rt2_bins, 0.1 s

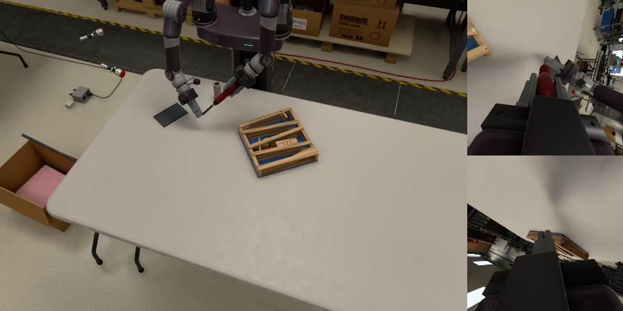R 483 -75 85, 38 64 -67, -87 0 -50, 2. L 418 59 209, 40 -63 -66, 0 -72 69, 34. Base. Camera 1620 533 1372, -58 -23 -78, -32 95 -4

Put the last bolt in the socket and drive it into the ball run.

0 128 128 128 128 128 128 223 128 128 128 128 128 128 188 128 128 128
